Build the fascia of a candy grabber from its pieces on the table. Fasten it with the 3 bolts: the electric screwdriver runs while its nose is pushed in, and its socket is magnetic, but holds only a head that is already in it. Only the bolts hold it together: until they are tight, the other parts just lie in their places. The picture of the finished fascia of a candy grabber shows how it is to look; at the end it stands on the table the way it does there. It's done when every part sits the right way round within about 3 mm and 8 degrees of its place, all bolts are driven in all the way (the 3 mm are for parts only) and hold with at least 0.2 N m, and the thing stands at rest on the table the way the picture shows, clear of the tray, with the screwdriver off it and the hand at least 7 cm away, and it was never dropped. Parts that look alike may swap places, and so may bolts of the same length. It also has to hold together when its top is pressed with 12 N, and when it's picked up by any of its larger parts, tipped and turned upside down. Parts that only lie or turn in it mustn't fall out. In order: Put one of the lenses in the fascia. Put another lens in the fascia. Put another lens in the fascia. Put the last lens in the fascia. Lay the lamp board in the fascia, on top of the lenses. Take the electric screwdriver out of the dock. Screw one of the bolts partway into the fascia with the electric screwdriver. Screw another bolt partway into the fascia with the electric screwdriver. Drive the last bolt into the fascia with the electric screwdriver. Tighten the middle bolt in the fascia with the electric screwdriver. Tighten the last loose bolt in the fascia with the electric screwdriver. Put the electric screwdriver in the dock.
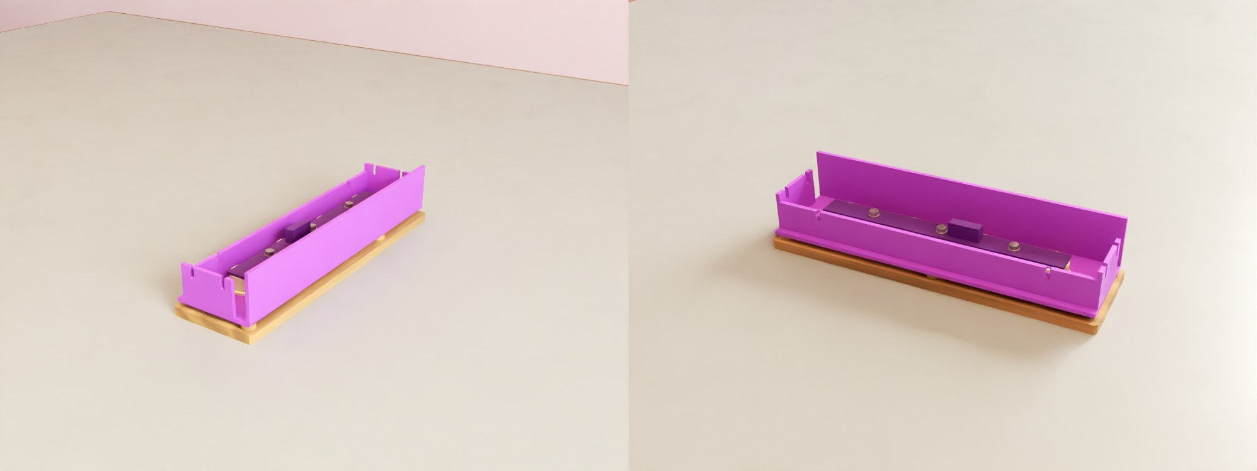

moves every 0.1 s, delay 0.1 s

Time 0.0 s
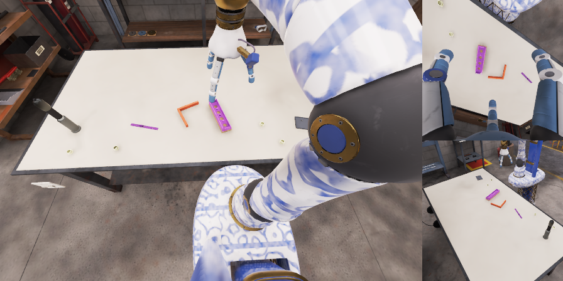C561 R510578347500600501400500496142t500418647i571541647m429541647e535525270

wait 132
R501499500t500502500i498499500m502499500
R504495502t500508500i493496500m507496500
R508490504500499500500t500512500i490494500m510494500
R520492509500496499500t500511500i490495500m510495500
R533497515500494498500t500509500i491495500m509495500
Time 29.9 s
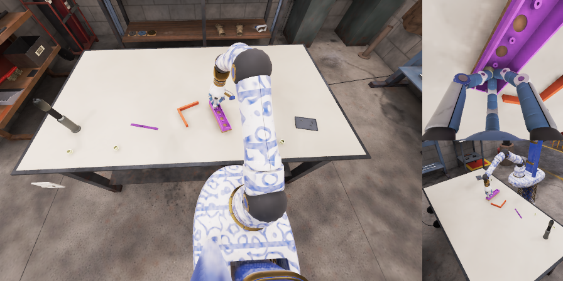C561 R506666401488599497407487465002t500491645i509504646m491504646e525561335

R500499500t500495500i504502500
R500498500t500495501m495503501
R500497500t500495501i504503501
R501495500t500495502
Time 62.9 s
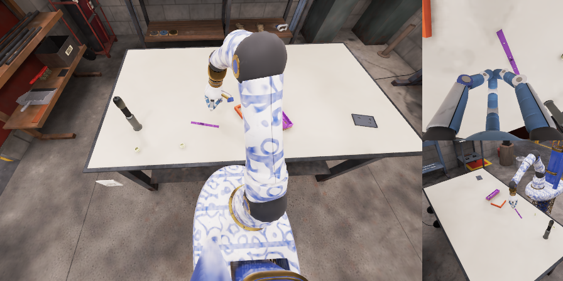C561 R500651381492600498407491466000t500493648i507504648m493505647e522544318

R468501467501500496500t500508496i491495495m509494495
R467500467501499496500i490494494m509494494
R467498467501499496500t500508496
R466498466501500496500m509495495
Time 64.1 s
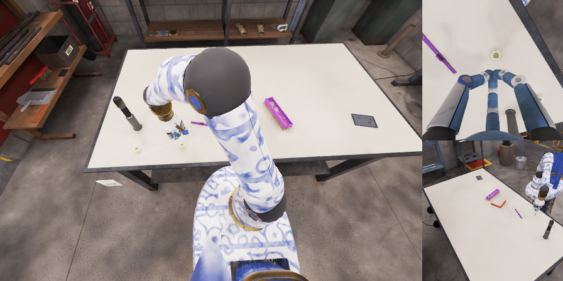C561 R460652342508600503407508465000t500494647i506504647m494504647e502538297

R494516494
R498511497
R500505499
hold
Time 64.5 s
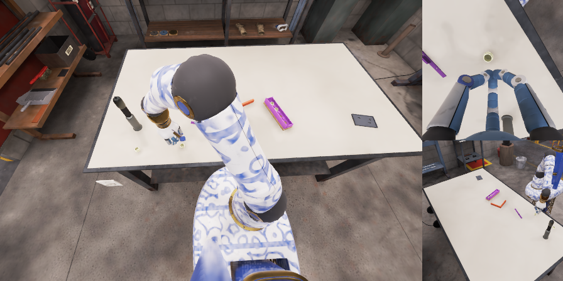C561 R458658340508600503407509465000t500494647i506504647m494504647e497541297

hold
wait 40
R501502500i492495495m508495495
R504509498t500503498i495497497m505497497
R507516496t500498499i501500499m499500499
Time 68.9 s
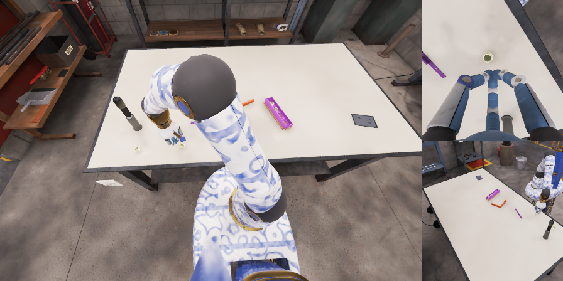C561 R458658340508600503407509465000t500494647i506504647m494504647e497541297

R509518496t500495499i504502499m496502499
R507516497
R505512498t500497500
R502509499
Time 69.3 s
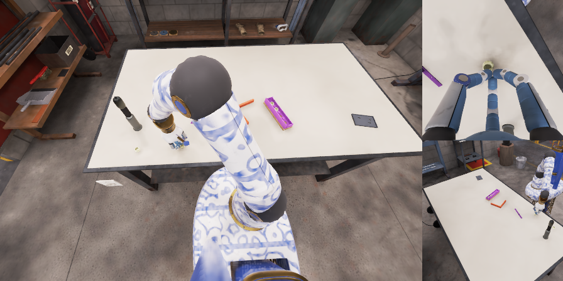C561 R461665338508600503407509465004t500490646i509505646m491505646e496543298

R501508500
R500507500
R501504500
R502502500
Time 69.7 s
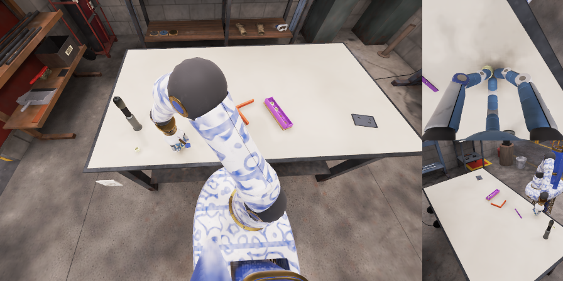C561 R461669338508600503407509465007t500489646i510506646m490506646e494544300

R501502500500500499500
Rt500498501
R500501500500500500500
Rt500499501
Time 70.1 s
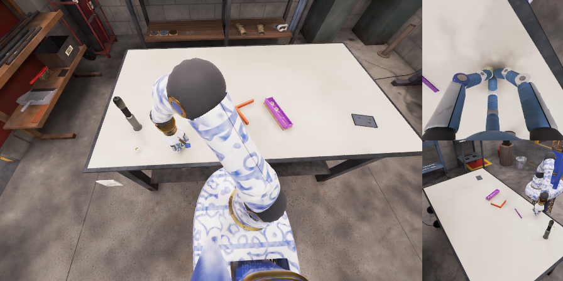C561 R462669338509600504407509465006t500490646i510506646m490506646e494544300

Rt500503501i496498501m503498501
hold
Rt500504500i496498500m504498500
Ri498499499m502499499
